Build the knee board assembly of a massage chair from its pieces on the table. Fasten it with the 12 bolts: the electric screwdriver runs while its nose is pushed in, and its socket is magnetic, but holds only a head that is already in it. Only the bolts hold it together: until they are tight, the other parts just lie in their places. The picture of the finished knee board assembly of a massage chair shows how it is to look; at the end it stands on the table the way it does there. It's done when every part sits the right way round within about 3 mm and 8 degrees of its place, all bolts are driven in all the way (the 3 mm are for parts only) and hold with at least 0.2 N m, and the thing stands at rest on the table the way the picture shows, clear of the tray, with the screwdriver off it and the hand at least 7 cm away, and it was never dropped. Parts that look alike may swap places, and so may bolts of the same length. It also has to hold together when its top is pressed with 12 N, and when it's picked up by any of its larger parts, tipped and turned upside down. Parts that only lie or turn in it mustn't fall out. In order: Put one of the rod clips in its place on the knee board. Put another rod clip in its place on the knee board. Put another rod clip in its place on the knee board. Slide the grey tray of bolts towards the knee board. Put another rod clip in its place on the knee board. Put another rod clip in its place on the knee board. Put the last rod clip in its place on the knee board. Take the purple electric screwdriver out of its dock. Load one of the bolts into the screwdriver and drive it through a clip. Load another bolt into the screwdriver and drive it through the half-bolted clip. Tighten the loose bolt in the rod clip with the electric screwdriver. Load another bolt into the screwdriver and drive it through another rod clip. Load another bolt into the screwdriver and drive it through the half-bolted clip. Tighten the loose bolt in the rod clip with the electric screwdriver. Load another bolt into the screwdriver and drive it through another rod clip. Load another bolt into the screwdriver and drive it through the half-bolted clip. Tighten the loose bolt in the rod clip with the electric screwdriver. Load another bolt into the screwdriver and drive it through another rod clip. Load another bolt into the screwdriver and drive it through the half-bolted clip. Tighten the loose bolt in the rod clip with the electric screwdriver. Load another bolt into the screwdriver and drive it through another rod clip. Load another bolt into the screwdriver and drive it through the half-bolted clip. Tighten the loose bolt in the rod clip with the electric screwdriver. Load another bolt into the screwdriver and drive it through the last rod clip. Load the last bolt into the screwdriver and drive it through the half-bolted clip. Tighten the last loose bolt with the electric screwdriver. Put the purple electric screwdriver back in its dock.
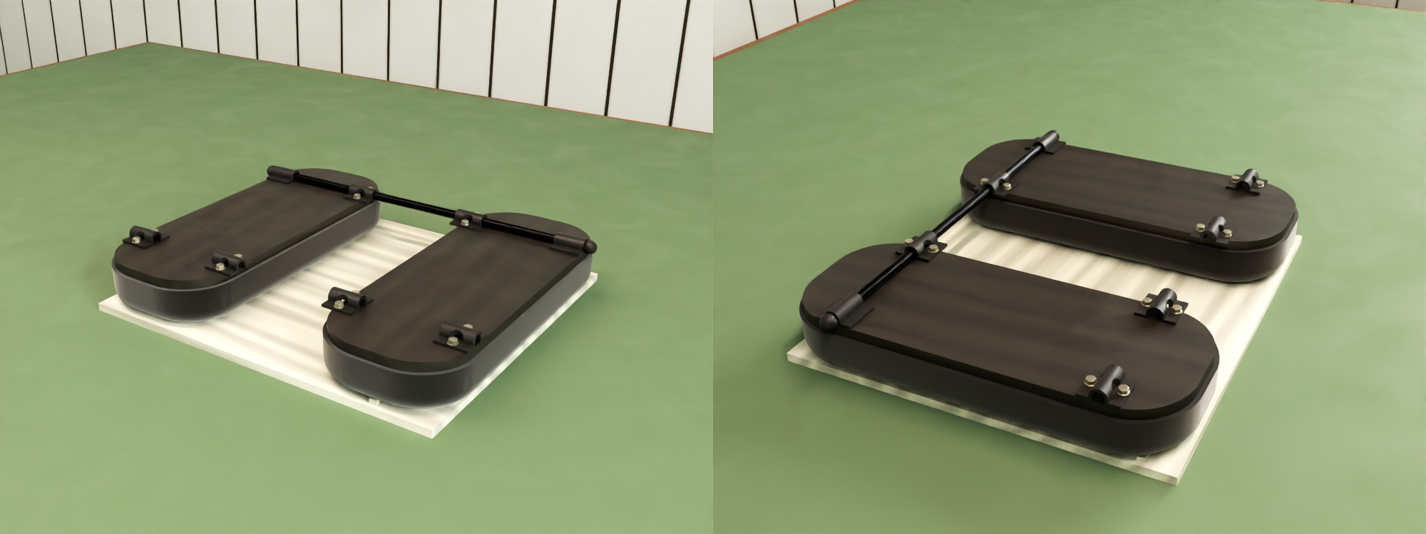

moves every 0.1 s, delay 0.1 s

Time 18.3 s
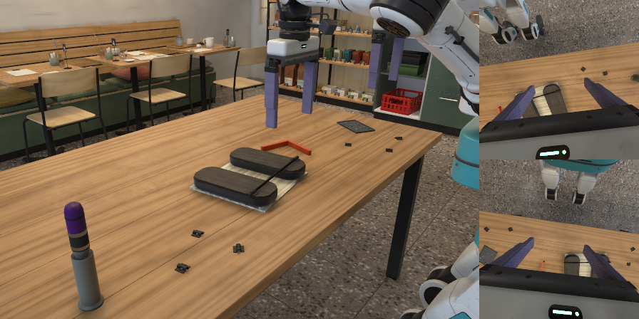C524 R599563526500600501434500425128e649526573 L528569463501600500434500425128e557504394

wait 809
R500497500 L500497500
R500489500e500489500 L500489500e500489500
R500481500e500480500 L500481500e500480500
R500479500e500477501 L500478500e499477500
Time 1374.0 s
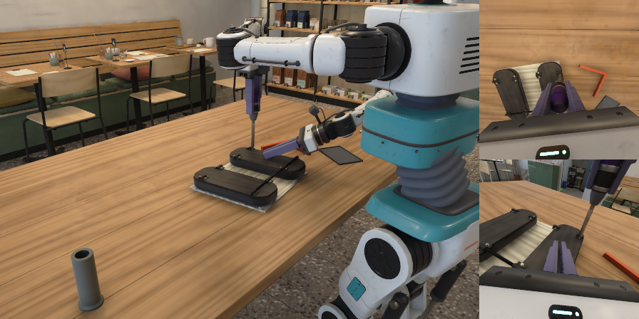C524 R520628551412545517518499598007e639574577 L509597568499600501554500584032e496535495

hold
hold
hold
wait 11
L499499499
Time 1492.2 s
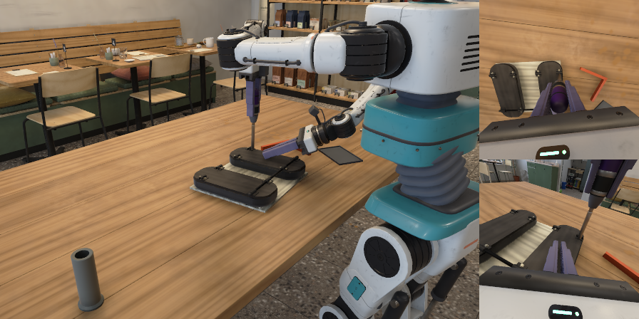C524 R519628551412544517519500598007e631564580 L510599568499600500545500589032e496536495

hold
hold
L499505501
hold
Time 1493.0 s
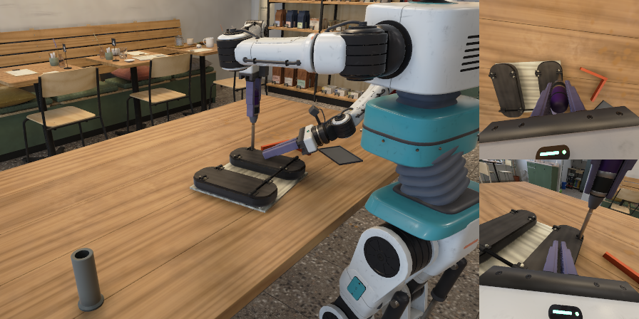C524 R519628551412544517519500598007e631564580 L510599568499600500545500589032e496536495

hold
hold
hold
hold
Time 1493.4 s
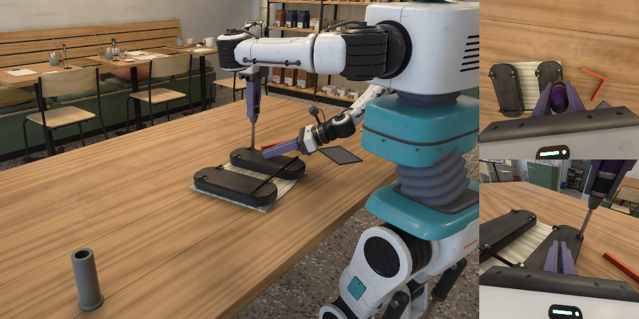C524 R519628551412544517519500598007e631564580 L510599568498600501545500589032e496536495

hold
L500505500
hold
hold
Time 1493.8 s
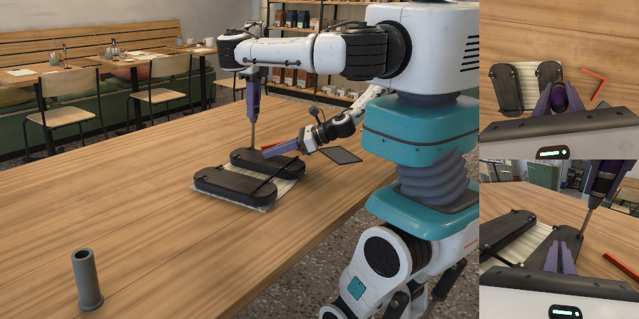C524 R519628551412544517519500598007e631564580 L510599568499600501545500590032e496536495

hold
hold
hold
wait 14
L500500500
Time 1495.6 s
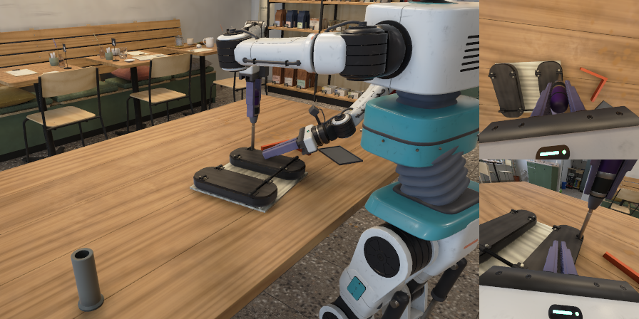C524 R519628551412544517519500598007e631564580 L510599568499600501545500589032e496536495

L500494500
L501490500
L502484499
L503485499
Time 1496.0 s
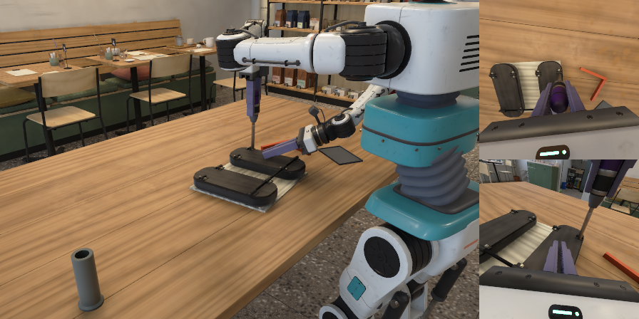C524 R519628551412544517519500598007e631564580 L510597568499600501545500589032e496535495

L502491499
L501496500
hold
L500500500
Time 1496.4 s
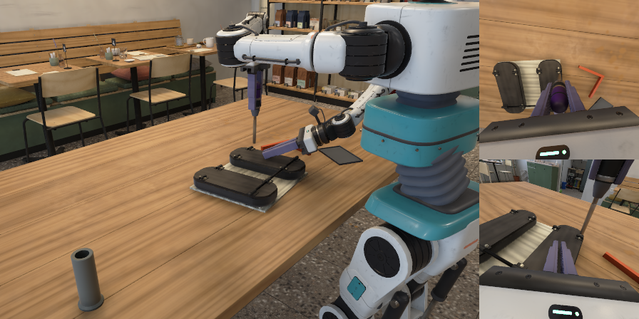C524 R519628551412544517519500598007e631564580 L511593568499600501545500589032e496534495

hold
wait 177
R502505500
R502498500
R503488501
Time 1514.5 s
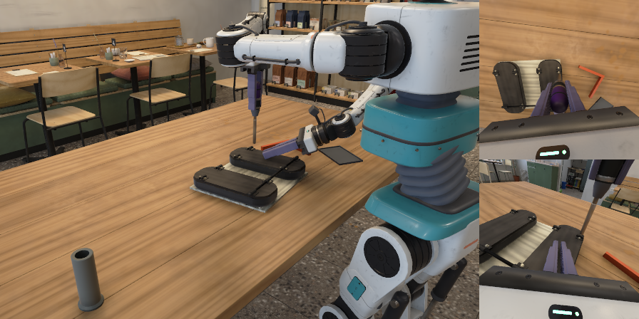C524 R520628551412545517519500598007e631564580 L511593568499600501545500589032e496534495

R507474504500500499500
R514465506
R521462507
R525464508
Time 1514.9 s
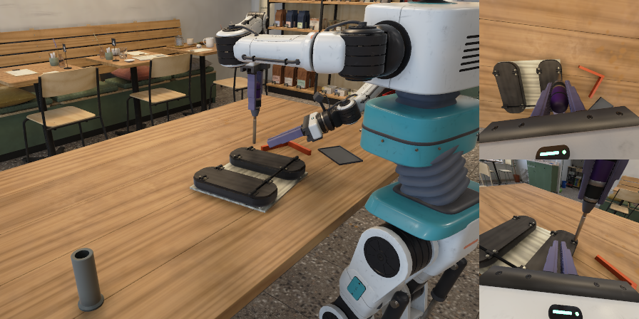C524 R524616553413546517519500598007e634557584 L511593568499600501545500589032e496534495

R525467506
R523471505
R520476504
R516482503
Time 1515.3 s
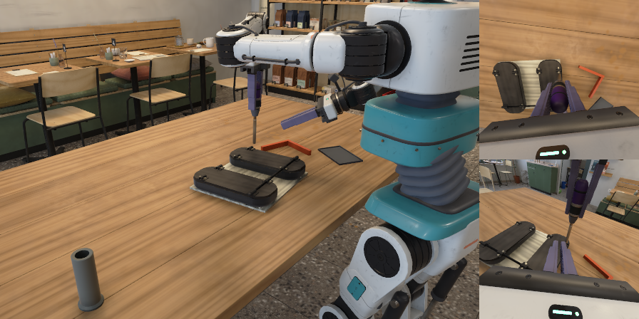C524 R536601555413546517519500598007e646544591 L511593568499600501545500589032e496534495

R512489502
R508494502
R504498501
hold
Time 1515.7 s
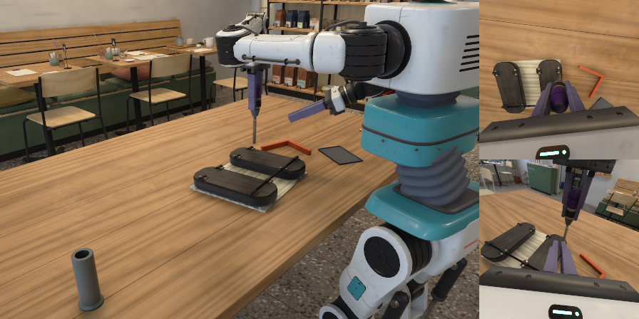C524 R539598556413546517519500598007e650541592 L511593568499600501545500589032e496534495

hold
R500500500
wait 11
L500495499
L499485497
L496476490500499500500
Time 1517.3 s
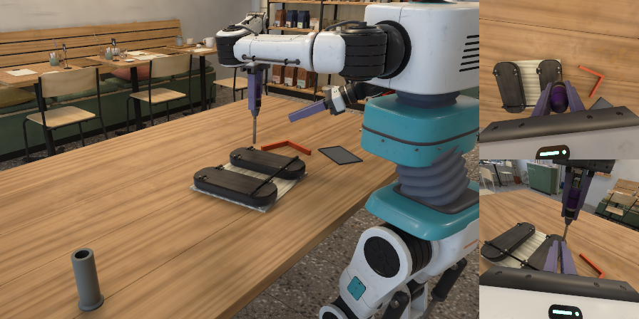C524 R539598556413546517519500598007e650541592 L511592567499600501545500589032e495532494

L491471480500498500500
L485471470500496500500e483486474
L482474463500494500500
L480478460499492499500
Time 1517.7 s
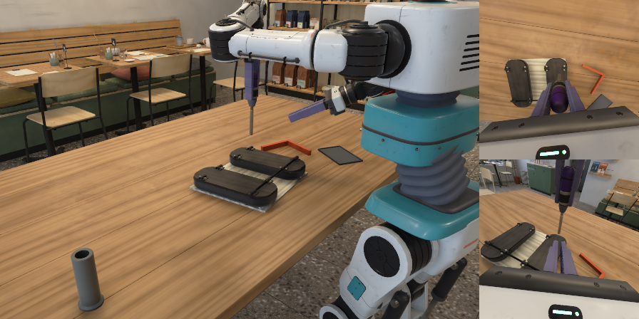C524 R539598556413546517519500598007e650541592 L506580558498600501541499591032e489527483

L478483457499492499500
L478485456499492500500e485488456
L478488454499491500500
L478489454499491500500
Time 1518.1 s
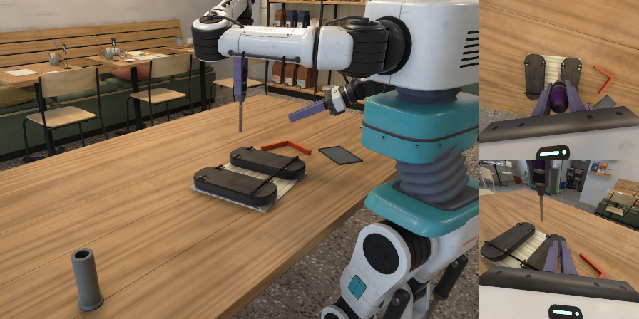C524 R539598556413546517519500598007e650541592 L497573539498600501529500596032e482524465

L478491454499491500500
L477491454499491500500
L477491454499491499500
L477492455500491500500
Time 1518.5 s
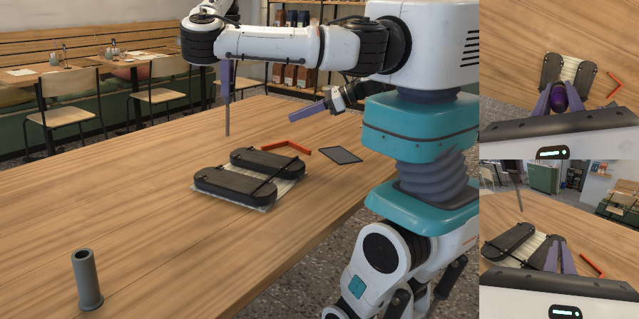C524 R539598556413546517519500598007e650541592 L487569518498600500516500599032e481524445

L478494456500491500500
L478495456499491500500
L478496455499491500500
L478497454499492500500
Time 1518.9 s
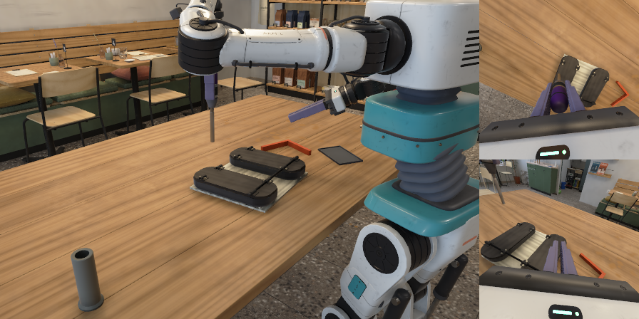C524 R539598556413546517519500598007e650541592 L477567499499600500502500600032e484525426

L477497454500492500500
L477497454500491500500e514506467
L477498454499491500500
L477498454499491500500
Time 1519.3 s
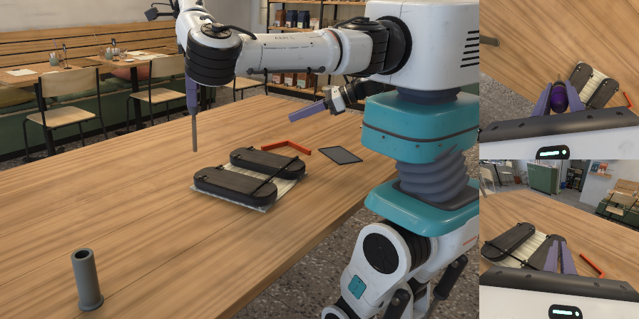C524 R539598556413546517519500598007e650541592 L468566479499600500489500599032e490527411

L477498454500491500500e516504474
L478499454500492500500
L477499455499492501500
L477500455499491501500e513504484
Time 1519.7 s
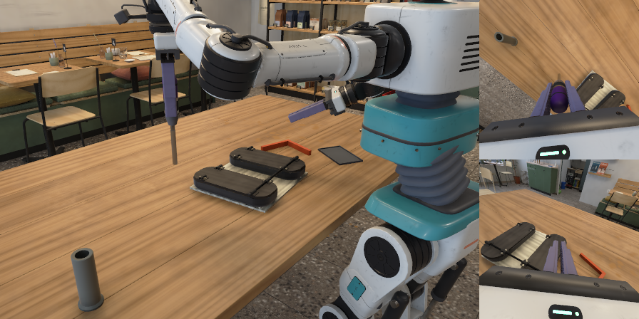C524 R539598556413546517519500598007e650541592 L458566458499600500476500597032e497528401

Re498497500 L478501455500491500500
L478501454500491500500e511501487
L479502454499491501500e511497488
L479504453499491501500e511492488
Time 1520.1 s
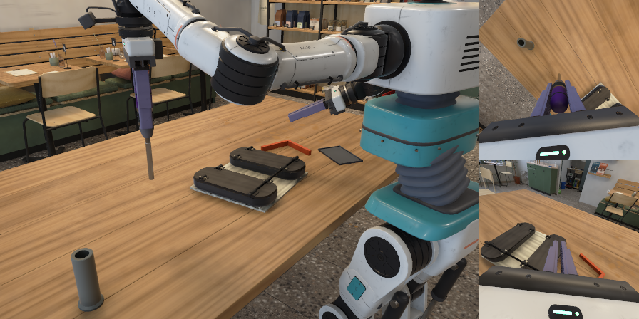C524 R539598556413546517519500598007e650541592 L448567438500600500463500593032e503529395

L477503453499491501500e510485491
L477505454500492500500e507484495
L476506455499492501500
L476506457499493501500
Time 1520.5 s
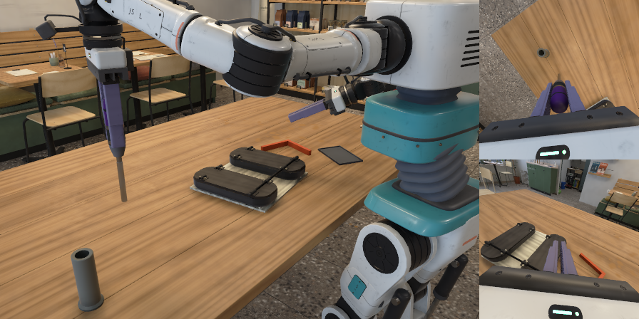C524 R539599556413546517519500598007e650541592 L439569418500600500452500587032e505523392

L479506460500495501500
L482508465500497501500
L485509473499498501500
L489511482
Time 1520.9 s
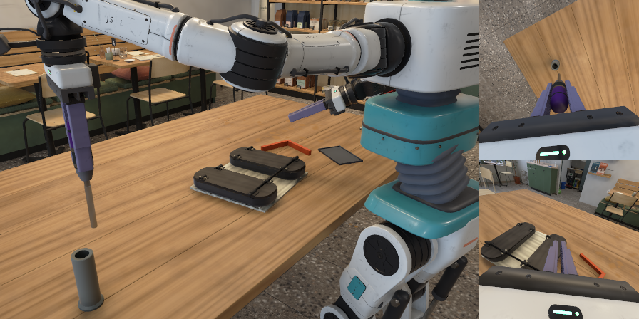C524 R539598556413546517519500598007e650540592 L430572401499600500445499584032e503523395

L493512492
L497509498
hold
hold
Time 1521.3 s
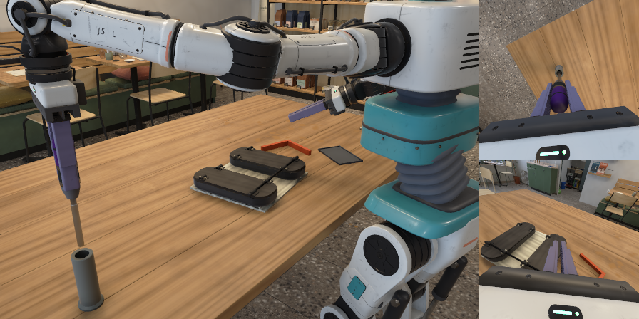C524 R539598556413546517519500598007e650540592 L428577397499600499445500584032e502524395

hold
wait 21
L501500500
L501506499
L501513499
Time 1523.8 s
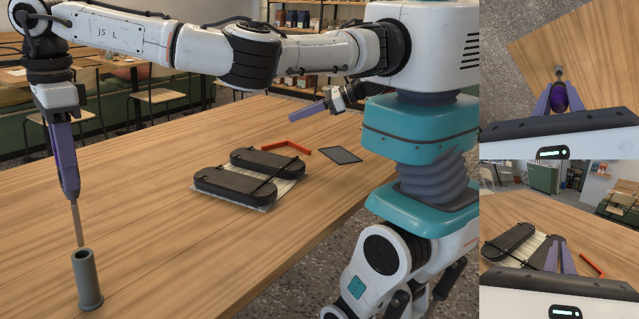C524 R539598556413546517519500598007e650540592 L428577398499600499445500584032e502524395

L500519499
L500522500
L500524501
L500524500
